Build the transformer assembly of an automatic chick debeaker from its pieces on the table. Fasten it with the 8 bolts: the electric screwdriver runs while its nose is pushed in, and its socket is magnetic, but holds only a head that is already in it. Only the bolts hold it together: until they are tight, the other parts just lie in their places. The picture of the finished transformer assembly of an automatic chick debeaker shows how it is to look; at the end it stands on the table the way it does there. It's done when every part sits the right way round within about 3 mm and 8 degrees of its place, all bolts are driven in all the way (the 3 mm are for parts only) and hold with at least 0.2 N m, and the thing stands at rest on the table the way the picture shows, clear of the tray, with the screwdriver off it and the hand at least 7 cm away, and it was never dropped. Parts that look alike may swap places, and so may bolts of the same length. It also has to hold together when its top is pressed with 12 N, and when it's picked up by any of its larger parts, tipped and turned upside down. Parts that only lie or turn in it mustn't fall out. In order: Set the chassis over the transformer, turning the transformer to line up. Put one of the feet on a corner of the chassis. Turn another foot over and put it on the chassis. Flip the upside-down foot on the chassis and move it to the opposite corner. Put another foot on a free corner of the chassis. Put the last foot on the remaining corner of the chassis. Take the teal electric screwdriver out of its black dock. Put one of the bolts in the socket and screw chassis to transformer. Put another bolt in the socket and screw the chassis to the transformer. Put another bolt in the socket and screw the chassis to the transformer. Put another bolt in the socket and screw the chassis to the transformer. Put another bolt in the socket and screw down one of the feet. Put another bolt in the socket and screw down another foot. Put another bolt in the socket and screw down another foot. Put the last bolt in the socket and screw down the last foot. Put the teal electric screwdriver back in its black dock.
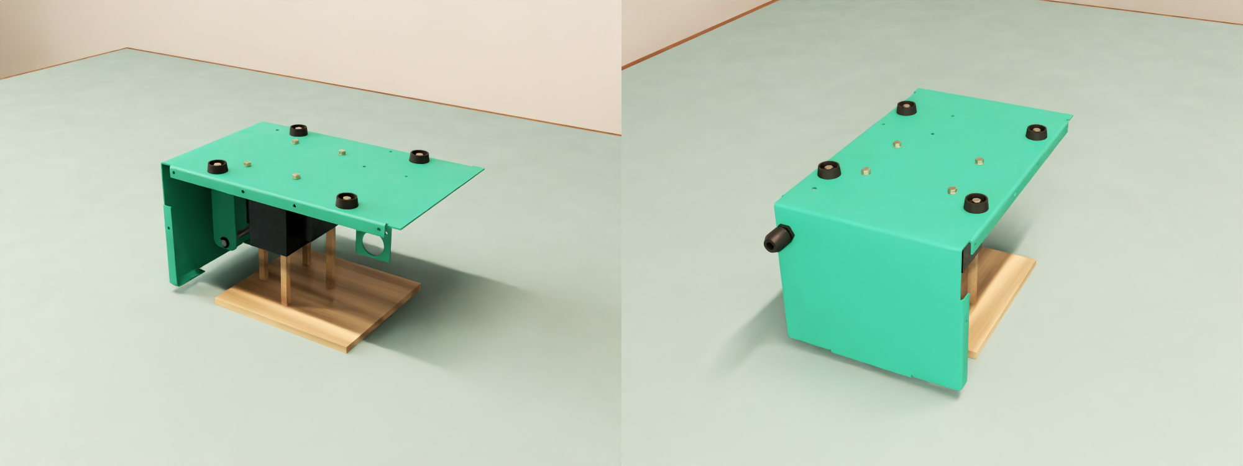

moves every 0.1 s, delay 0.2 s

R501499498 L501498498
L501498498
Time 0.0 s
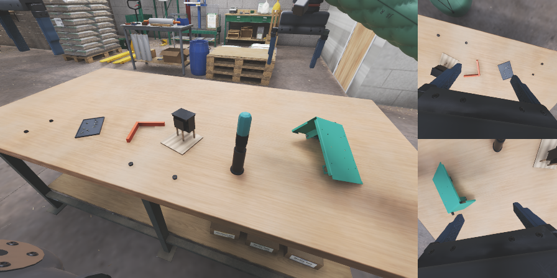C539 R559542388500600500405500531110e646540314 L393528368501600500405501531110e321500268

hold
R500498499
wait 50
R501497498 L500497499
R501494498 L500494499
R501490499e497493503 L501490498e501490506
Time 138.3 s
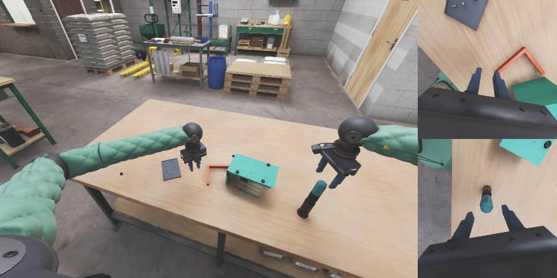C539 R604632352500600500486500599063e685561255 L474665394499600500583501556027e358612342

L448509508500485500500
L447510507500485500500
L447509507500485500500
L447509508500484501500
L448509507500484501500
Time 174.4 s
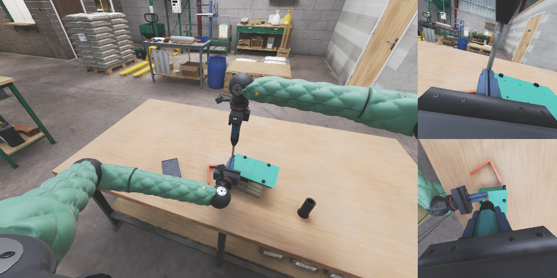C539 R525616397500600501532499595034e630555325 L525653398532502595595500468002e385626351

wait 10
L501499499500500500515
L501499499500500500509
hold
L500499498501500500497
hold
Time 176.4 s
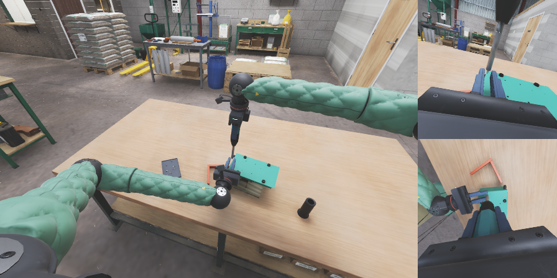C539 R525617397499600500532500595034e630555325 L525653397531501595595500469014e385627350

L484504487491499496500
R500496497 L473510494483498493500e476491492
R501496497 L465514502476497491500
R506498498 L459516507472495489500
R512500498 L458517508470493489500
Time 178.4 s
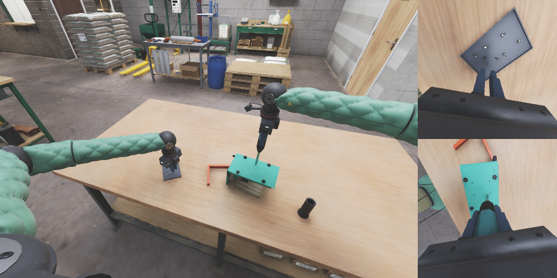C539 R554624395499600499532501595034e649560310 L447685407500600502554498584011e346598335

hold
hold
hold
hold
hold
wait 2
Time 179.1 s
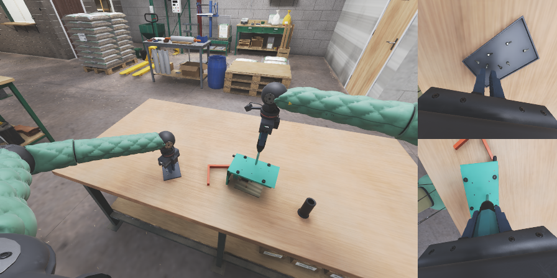C539 R554624395499600499532501595034e649560310 L446687407500600499552501585011e346598336

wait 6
R501498501
R501499503
R502500505
R502500505
R501500503
R501500501
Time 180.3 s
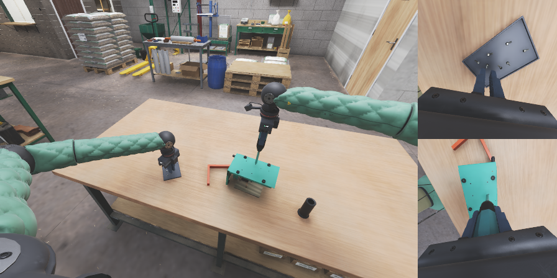C539 R555625398499600499532501595034e648560311 L446687407500600499552501585011e346598336

R501501499
R501501498
hold
R501501499
hold
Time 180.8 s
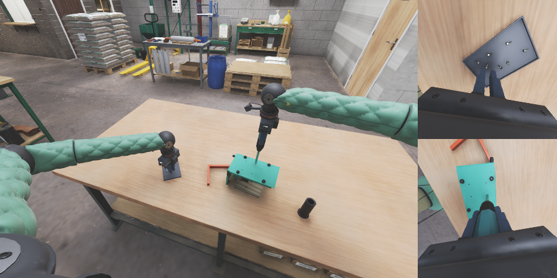C539 R555626398499600500532500595034e648561312 L446686407500600499552501585011e347598336

L501498499
hold
hold
R500498498
R500497498
R501497498
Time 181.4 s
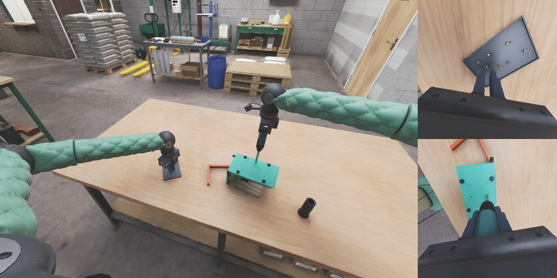C539 R555626398499600499532501595034e648561312 L446686407500600499552501585011e347598336

R501497498
hold
hold
R501498498
R501499498
hold
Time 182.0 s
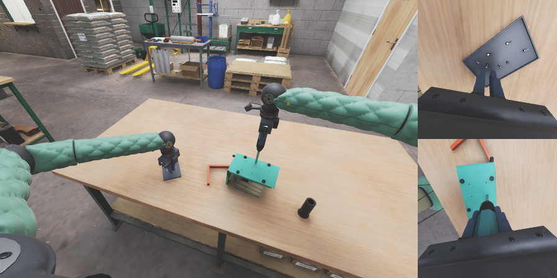C539 R555626398499600499532501595034e648561311 L446686407500600499552501585011e346598336

R500498499
hold
hold
hold
hold
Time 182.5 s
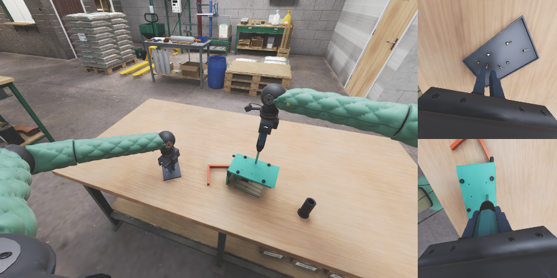C539 R555626398499600499532501595034e648561311 L446686407500600499552501585011e346598336

R501498499
R501500499
R501500498
R502499498
R502500499
R500500501
R498500500
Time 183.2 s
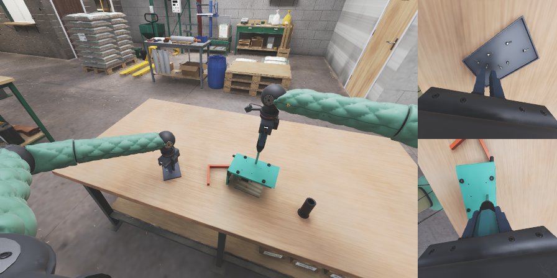C539 R555627398499600499532501595034e649561311 L446686407500600499552501585011e347598336

R498500496
R501500496
R504499499
R503499501
R499500500
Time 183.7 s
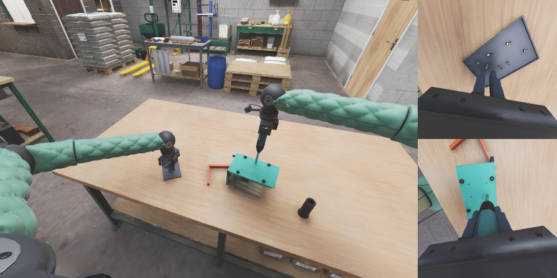C539 R555627398499600500532501595034e649562311 L446686407500600499552501585011e347598336

R496500499
hold
hold
hold
hold
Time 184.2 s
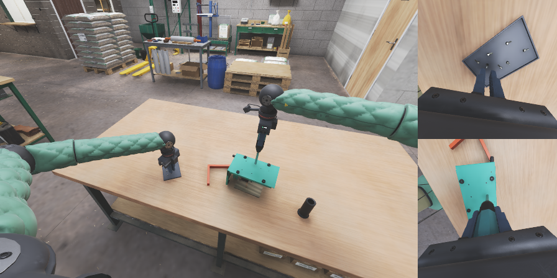C539 R555627399500600499532501595034e647561313 L446686407500600499552501585011e347598336

hold
hold
hold
hold
hold
hold
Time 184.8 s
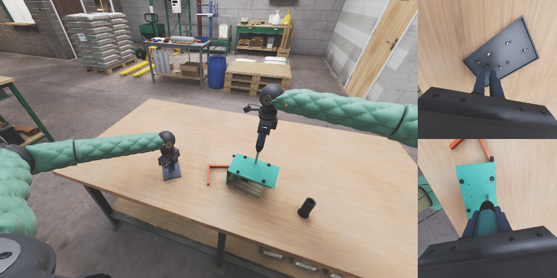C539 R554627399500600499532501595034e647561313 L446686407500600499552501585011e347598336

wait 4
R501500498 L500500498
R502500497 L499502498
L499506497500499500500
L499508497
R500501498 L500508498
R500503498 L500506499501500500500
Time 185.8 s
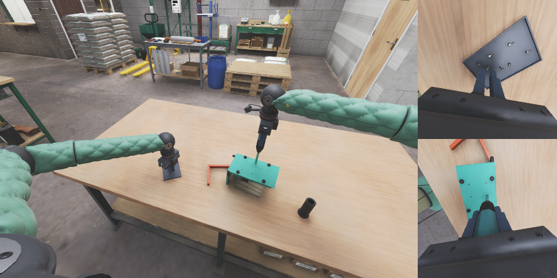C539 R555627398499600500532500595034e648562312 L446689406500600499552501586011e347599336

L501504499
R501503499 L501502499
hold
hold
L500500498500500500497
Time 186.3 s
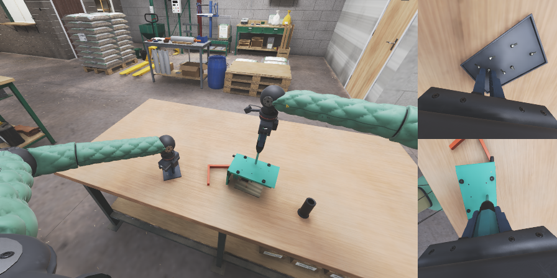C539 R555628398499600500532501595034e648562312 L446692407500600500552500586011e347600336

hold
hold
L501500500500500500497
hold
hold
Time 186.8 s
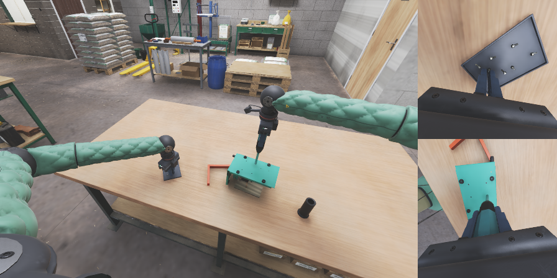C539 R555628399499600500532501595034e648562312 L445692407500600499552501586002e347600336

L501500499
hold
R500502498 L501500499500500500508
hold
hold
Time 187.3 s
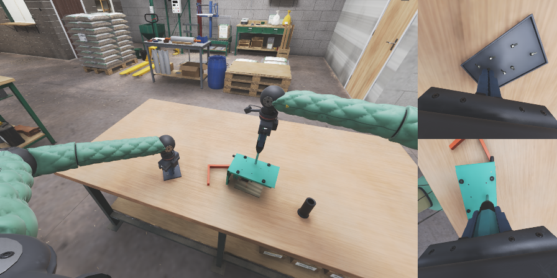C539 R555628399499600499532501595034e648562312 L446692407500600499551501586002e347600336

R500502499
hold
hold
R501502498
hold
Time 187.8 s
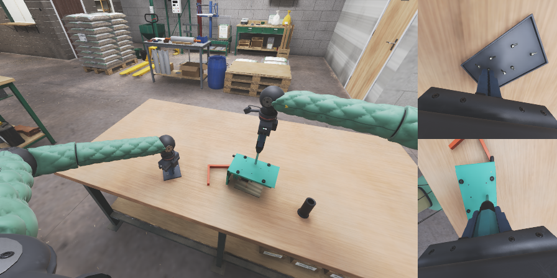C539 R555629399500600499532501595034e648562313 L446692407500600499551501586002e347600336

hold
R501502499
hold
hold
R500502498
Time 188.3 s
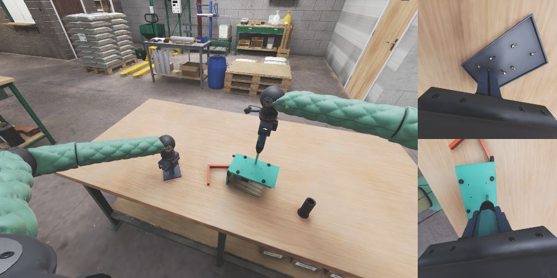C539 R555629399499600499532501595034e648563312 L446692407500600499551501586002e347600336

hold
hold
hold
hold
hold
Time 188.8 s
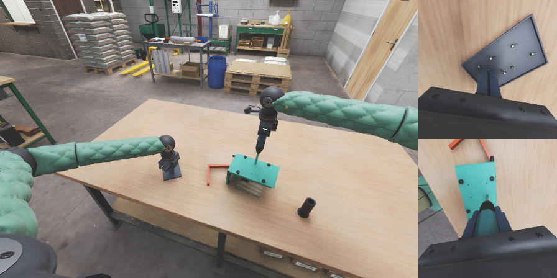C539 R555629399500600500531501595034e648563312 L446692407500600499551501586002e347600336

hold
hold
hold
hold
hold
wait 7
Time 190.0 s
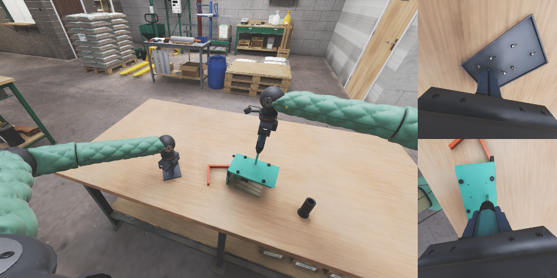C539 R555629399499600500532501595034e648563312 L446692407500600499551501586002e347600336

hold
hold
hold
hold
hold
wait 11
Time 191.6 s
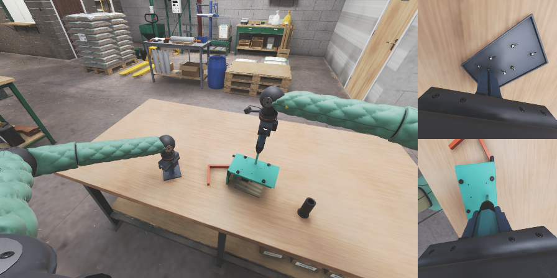C539 R555629399499600500532501595034e648563312 L446692407500600499551501586002e347600336

hold
hold
hold
hold
hold
hold
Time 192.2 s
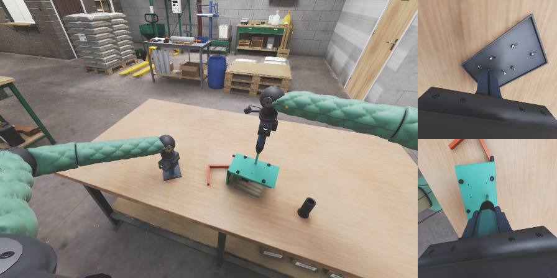C539 R555629399499600500532501595034e648563312 L446692407500600499551501586002e347600336

hold
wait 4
L501498499
R501500499 L501494499
R501496499 L504487498502502500500
R501491498e497496503 L511481497506505499500
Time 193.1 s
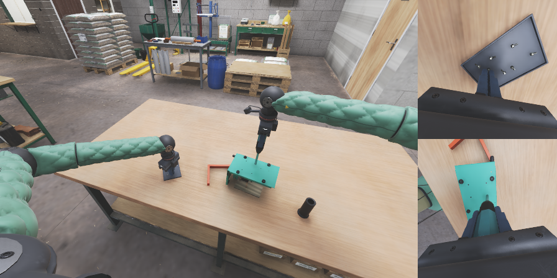C539 R555629399499600499532501595034e648562312 L446692407500600499551501586002e347600336

R500486498 L523478495511511498500
R497480498 L535478492517517497500
R491478498 L544479491521521497500
R484483497 L550481491524523498500e512507507
R477488497 L551481492526523500500
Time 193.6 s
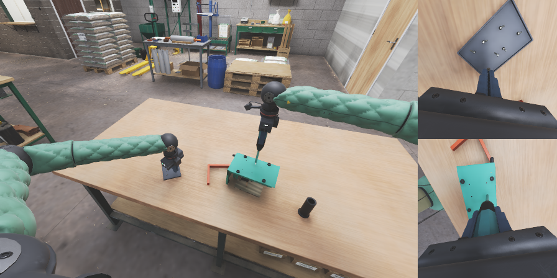C539 R554622398499600499532501595034e647558312 L457681404505598518567483573002e346598335

R471491498 L551481492527523502500
R467493498 L551482490528523504500
R468492498501500500500 L549481489529521505500
R469492497 L550480487530519507500
R470492497 L552479486530518509500
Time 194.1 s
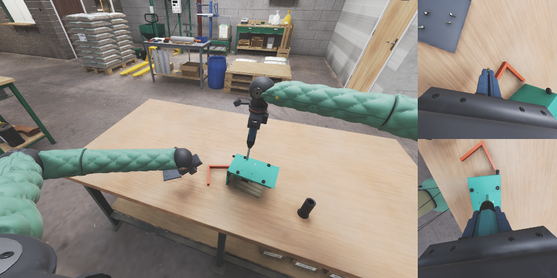C539 R540619397499600499532501595034e639557320 L483673401518580557589463525002e354606340

R474493498 L552478486530516511500e538524519
R480495498 L550478488531514512500
R488496498 L549479490530512512500
R495496498 L544481491527509511500
L535485495522506509500
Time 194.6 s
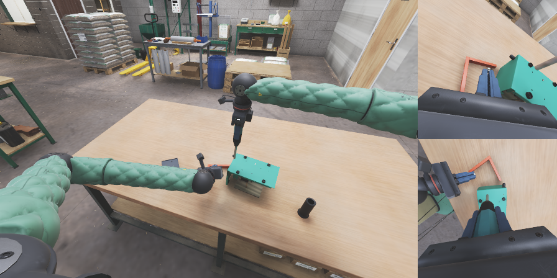C539 R526617397499600500532500595034e631556325 L510662394528545585596480479002e373618349

L525490501515504506500
R500497498 L515495507508502503500
L507498507e509497507
L502499505
hold
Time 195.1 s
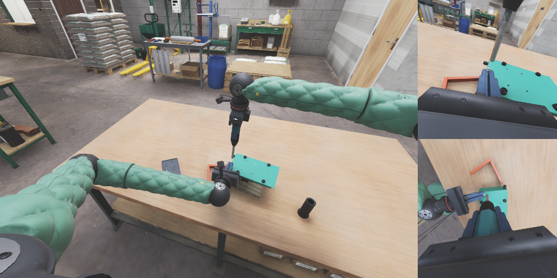C539 R525616397499600500532500595034e630556325 L524657395531522592595500468002e384622353

hold
hold
hold
hold
hold
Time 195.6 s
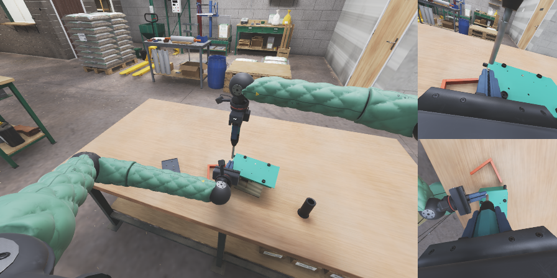C539 R525616397499600500532500595034e630555325 L524657396531523592595499468002e384621354

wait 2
L501497499500500501500
L501495500
L502493501
L502491501
L502490501
L501491500
